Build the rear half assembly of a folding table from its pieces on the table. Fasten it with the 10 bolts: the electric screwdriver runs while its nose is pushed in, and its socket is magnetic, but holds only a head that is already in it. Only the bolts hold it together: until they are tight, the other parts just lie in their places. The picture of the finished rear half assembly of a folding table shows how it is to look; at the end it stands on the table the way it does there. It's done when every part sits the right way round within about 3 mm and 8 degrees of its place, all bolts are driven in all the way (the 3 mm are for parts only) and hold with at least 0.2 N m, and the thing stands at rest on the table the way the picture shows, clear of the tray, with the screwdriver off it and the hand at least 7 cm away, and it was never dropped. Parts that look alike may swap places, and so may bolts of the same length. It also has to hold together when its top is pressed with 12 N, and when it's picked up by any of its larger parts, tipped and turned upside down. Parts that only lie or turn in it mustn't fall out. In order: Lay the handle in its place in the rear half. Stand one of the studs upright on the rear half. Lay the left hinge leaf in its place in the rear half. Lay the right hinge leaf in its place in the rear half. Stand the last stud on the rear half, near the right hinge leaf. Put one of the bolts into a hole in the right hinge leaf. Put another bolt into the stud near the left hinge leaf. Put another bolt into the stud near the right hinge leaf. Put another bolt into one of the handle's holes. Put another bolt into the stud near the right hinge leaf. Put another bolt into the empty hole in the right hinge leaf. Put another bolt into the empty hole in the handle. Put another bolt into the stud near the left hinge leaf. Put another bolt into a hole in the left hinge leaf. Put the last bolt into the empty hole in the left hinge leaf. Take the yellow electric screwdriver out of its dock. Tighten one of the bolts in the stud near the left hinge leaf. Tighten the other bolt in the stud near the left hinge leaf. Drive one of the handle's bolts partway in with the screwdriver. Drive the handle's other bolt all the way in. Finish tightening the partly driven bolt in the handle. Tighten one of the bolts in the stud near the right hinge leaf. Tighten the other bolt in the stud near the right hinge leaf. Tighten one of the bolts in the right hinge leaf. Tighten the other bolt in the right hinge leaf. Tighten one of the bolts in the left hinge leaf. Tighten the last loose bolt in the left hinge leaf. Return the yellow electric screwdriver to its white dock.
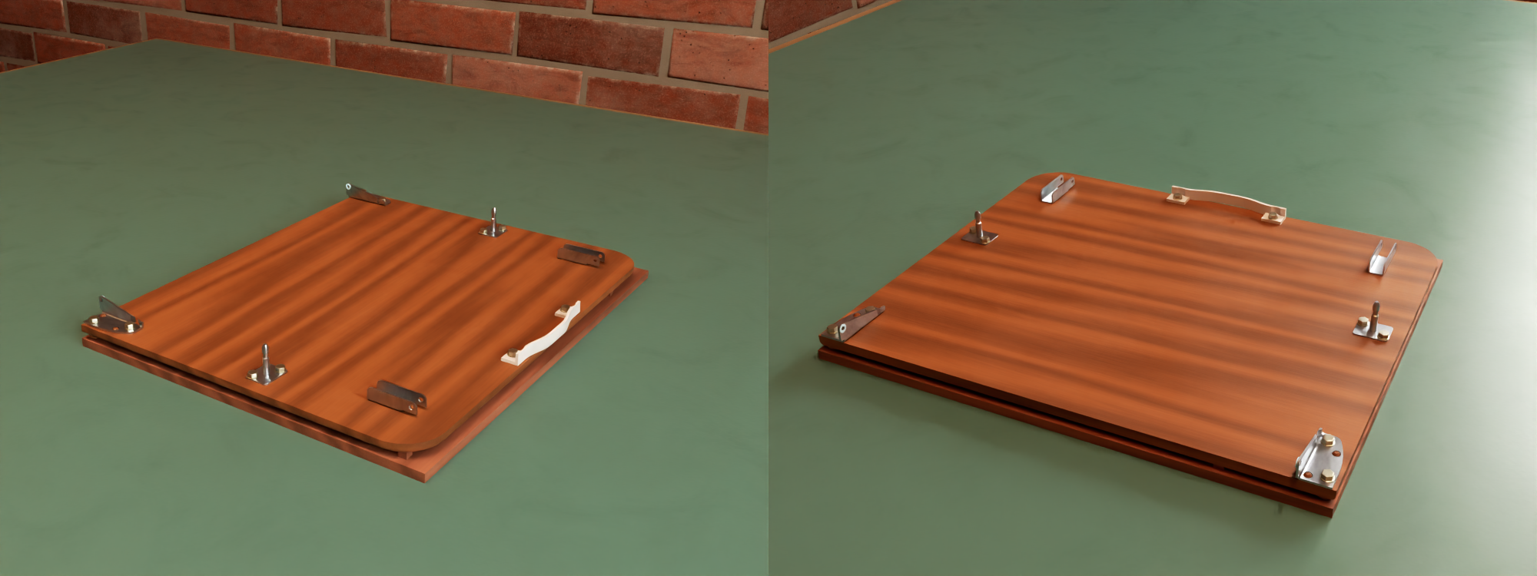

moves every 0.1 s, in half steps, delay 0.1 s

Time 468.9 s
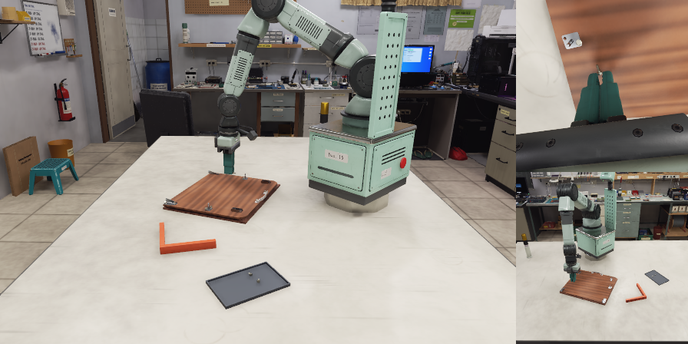C519 R475611567498600501478500403005e509478567

R471506475500468500500
R474506477501472502500
R476506481501474502500
R484504486500480500500
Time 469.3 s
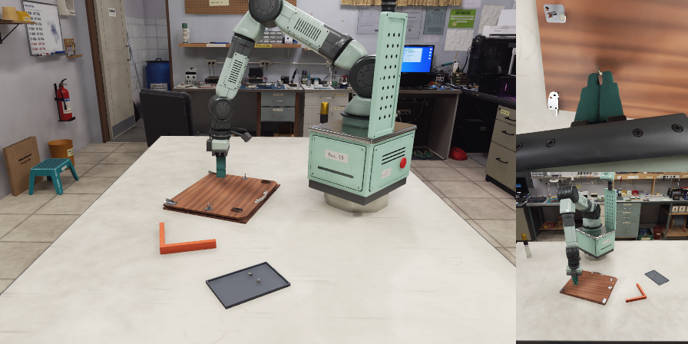C519 R469613562498600501501501400005e507481566

R488506490500486500500
R494514494
R499518498
R500518500
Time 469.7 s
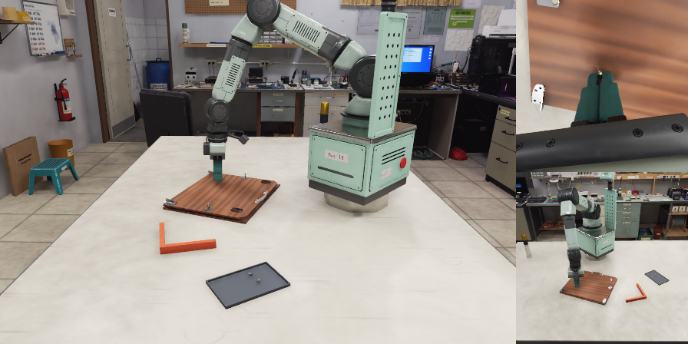C519 R467615560498600501510501401005e505483566

R500514500
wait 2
R500500500
hold
R500500500500500500514
R500500500500500500507
hold
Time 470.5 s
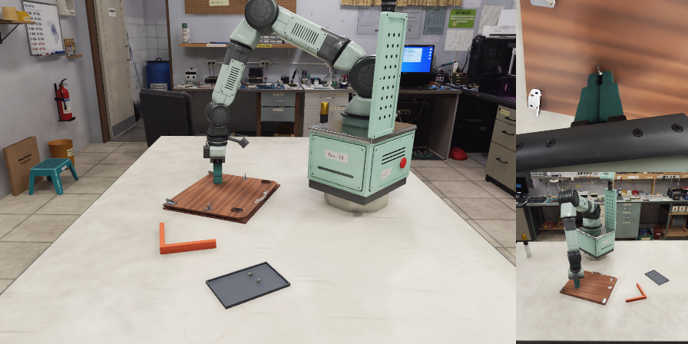C519 R467617560498600501510501400005e504486565

hold
hold
hold
hold
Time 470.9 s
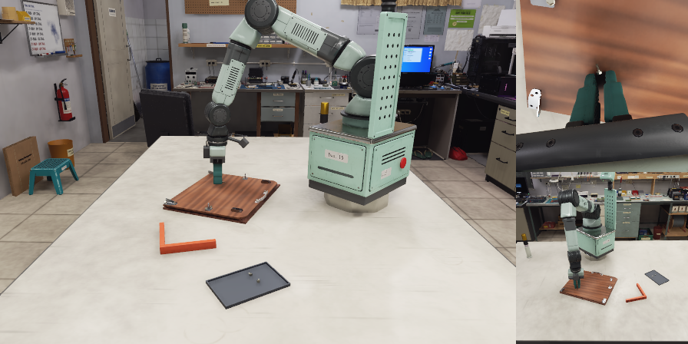C519 R467617560498600501510501400012e504486565

hold
hold
hold
hold
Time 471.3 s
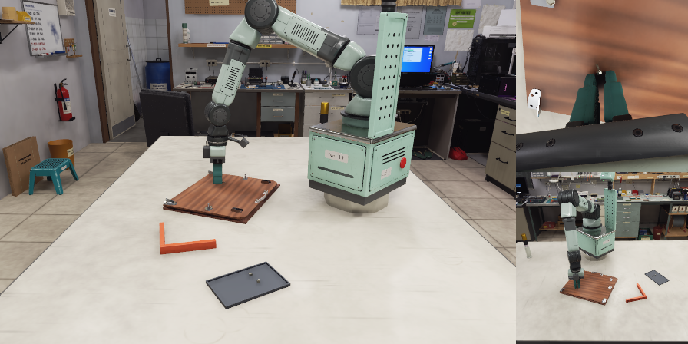C519 R467617560498600501510501400012e504486565

hold
hold
hold
R500498500
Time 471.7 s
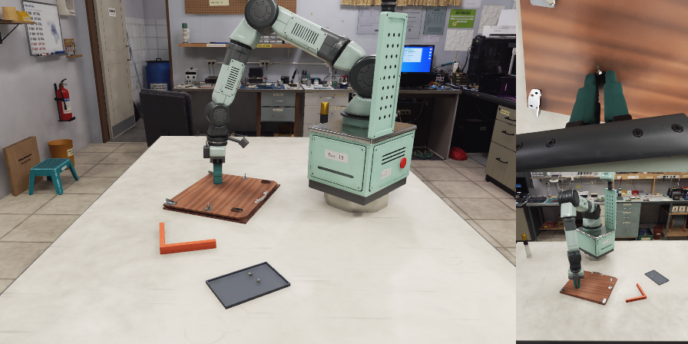C519 R467617560498600501510501400012e504486565

R500486500500504500500
R500478500500512500500
R501482502500522500500
R503492501500532500500
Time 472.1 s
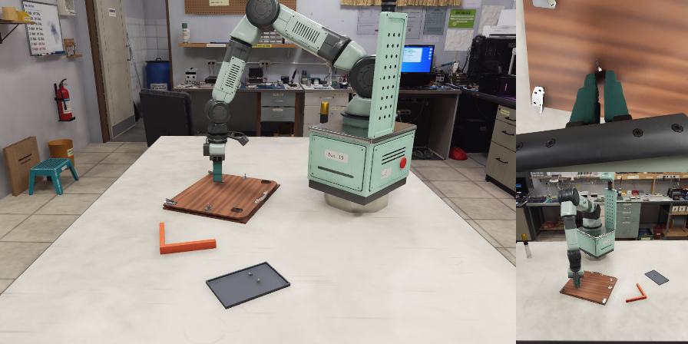C519 R467615560498600501507501400012e505483565

R500496500500536500500
R499498498500536500500
R501498502500538500500
R502496499500538500500
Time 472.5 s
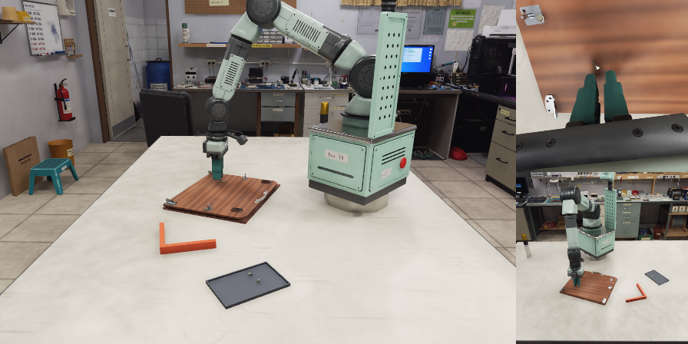C519 R467614560498600501481501402012e505482562

R502496499500536500500
R503498501501538502500
R501498502501538502500
R500496500501538502500
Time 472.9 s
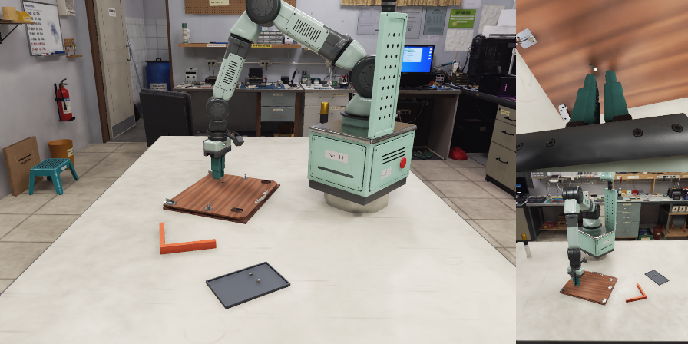C519 R467613560498600502454501411012e505481558

R500496500501536502500
R501496502501536502500
R501496502501536502500
R500496500501536502500
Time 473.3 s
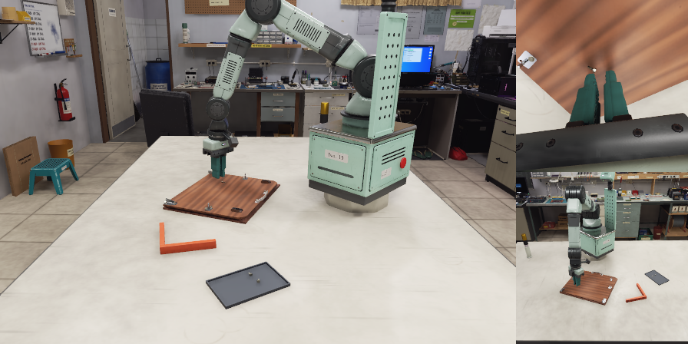C519 R467612560497600504431501428012e504480554

R501496502503538501500
R503496501503538501500
R503498501503536501500
R501498502504538503500
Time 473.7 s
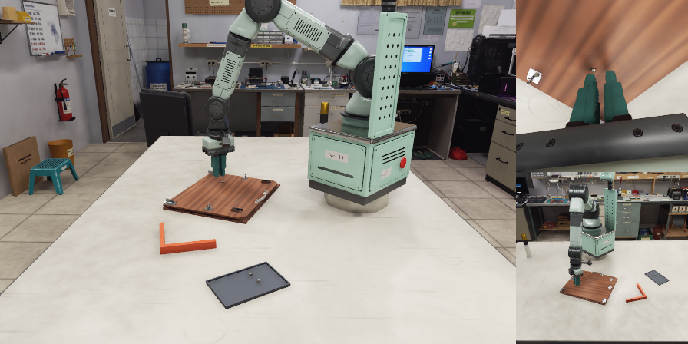C519 R468611560498600506415501447012e504479550

R501498502504538503500
R501496502503536501500
R503496501504536500500
R503496501504536500500
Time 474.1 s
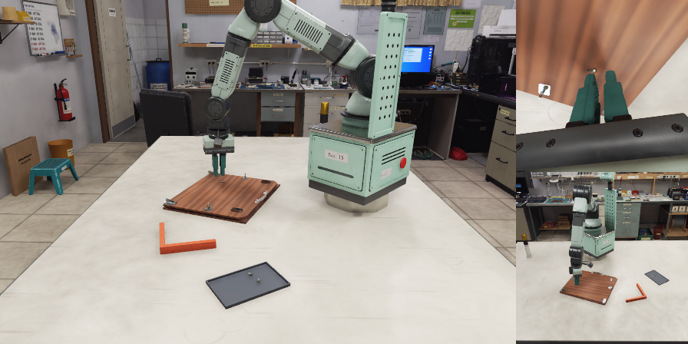C519 R468611561498600509403500476012e504479544

R503498501504538500500
R502498504504536500500
R503496501504536500500
R503496501504536500500
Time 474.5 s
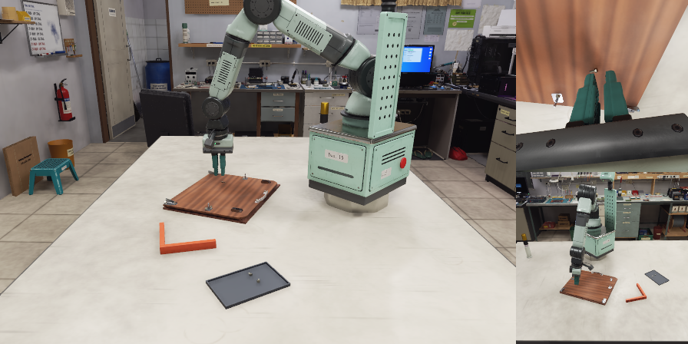C519 R469610561501599512400501504012e503480538

R503496501506538499500e498506476
R503496501506538499500
R503496501505536497500
R503498501505536497500
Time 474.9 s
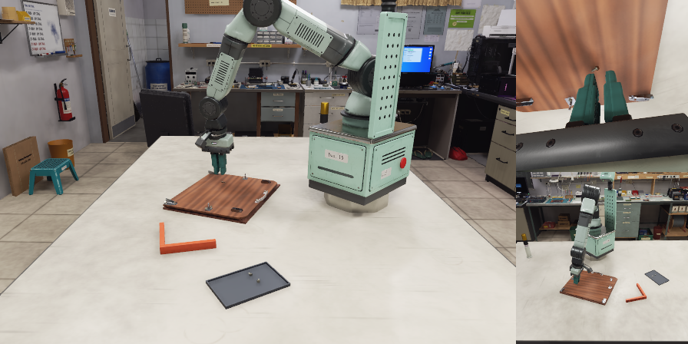C519 R469609561506599515405501532012e503481533

R503498501505536497500
R504496500505536497500
R504496500505536497500
R504496500504536495500
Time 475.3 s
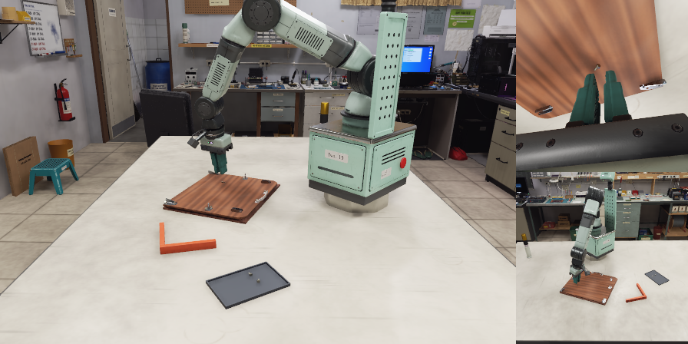C519 R470608561512598516418501557012e502483527

R504496500504536495500
R503496501504538495500
R504498500504538495500
R504498500505536493500
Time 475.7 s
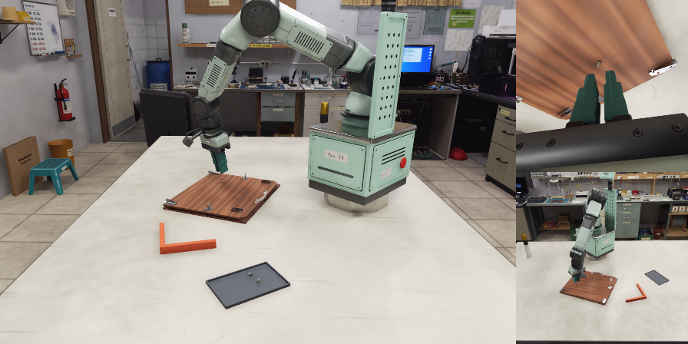C519 R471607561520597515437501577012e501486524

R504496498503536494500
R504496498503536494500
R504496498502534492500
R504496498502530492500
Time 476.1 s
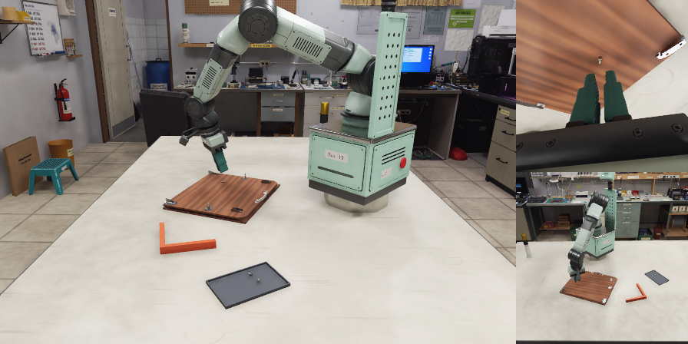C519 R472607561528595511460501592012e500490523

R502498499502526495500
R502500499501520497500
R500498500501514497500
R502498499501510497500
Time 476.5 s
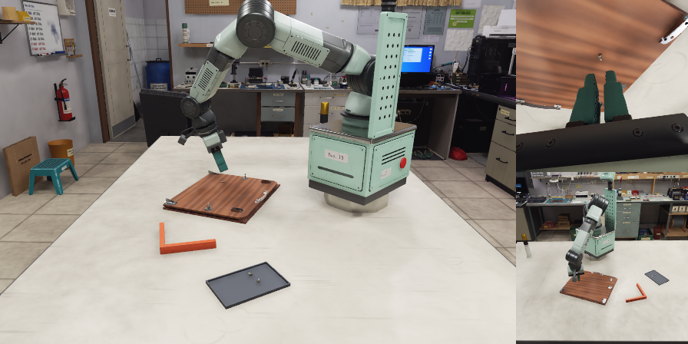C519 R472606560534594507479501598012e498493523

hold
hold
hold
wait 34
R500502500501500497500
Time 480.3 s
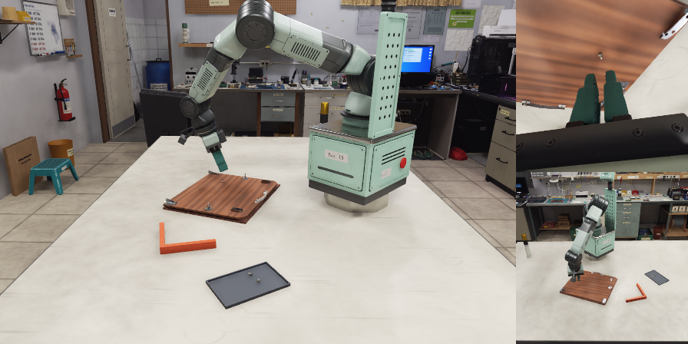C519 R472606560535593505483501599012e498493523

R501504502502500490500
R501508502502500483500
R503512501505500475500
R502514499505498468500
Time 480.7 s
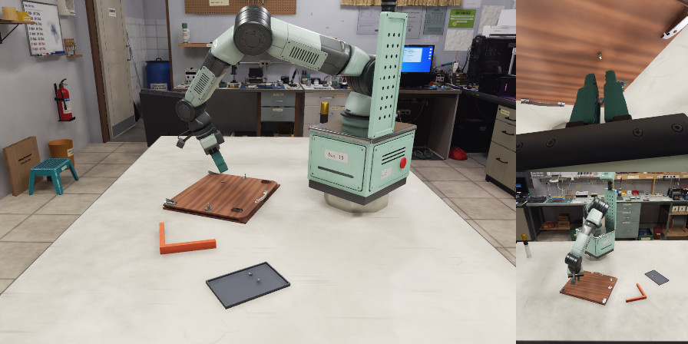C519 R472607561544590507483501599012e497497523

R500514500506498465500
R501514502506500465500
R501514502506500465500
R501512502505498468500
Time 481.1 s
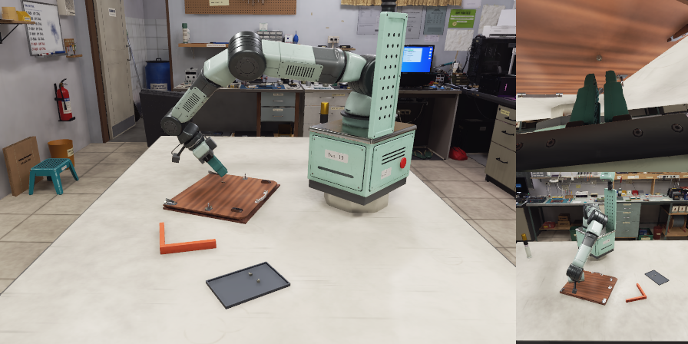C519 R472610561565575511483501599012e492513525

R502510499505498475500
R502510499503500480500
R500512500502500483500
R498514501503500489500
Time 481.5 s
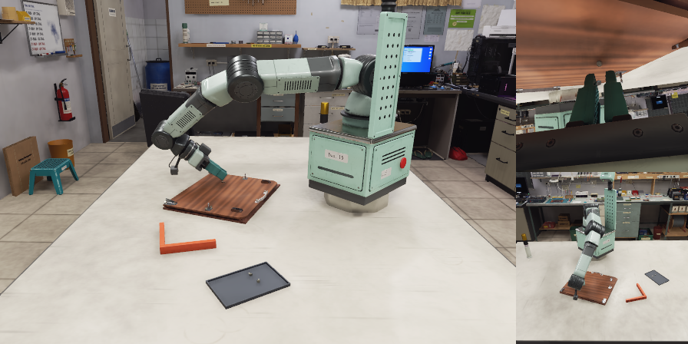C519 R473612561578562513482501598012e491529529

R501516502502500495500
R501514502
hold
hold
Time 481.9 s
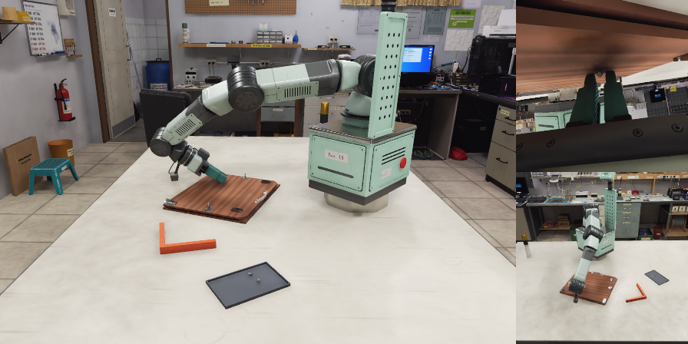C519 R472615561580558514482501598012e491536532

hold
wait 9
R500500500500500500497
R500500500500500500508
R500500500500500500497
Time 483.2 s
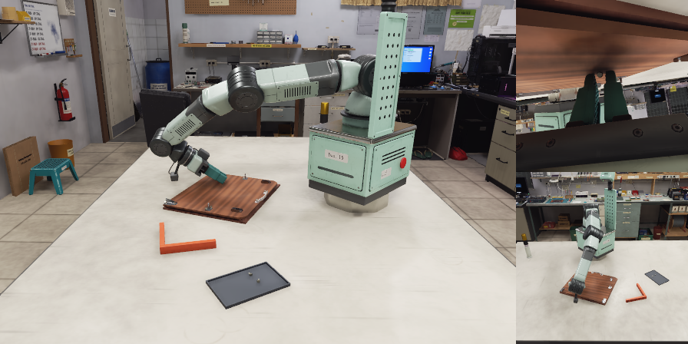C519 R472615561580558514482501598010e491536532

hold
hold
hold
hold
